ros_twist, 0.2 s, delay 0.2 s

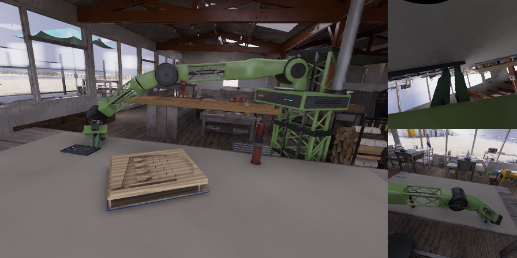R 1097 -122 10, 2 85 -53, -100 2 0, 11. Base. Camera 946 877 379, -34 -90 -26, -94 33 5

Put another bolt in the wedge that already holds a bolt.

twist: {linear: {x: 0.000, y: 0.000, z: 0.000}, angular: {x: 0.00, y: 0.00, z: 0.00}}
gripper: {position: 0.002}
cmd_vel: {linear: {x: 0.000, y: 0.000}, angular: {z: 0.00}}
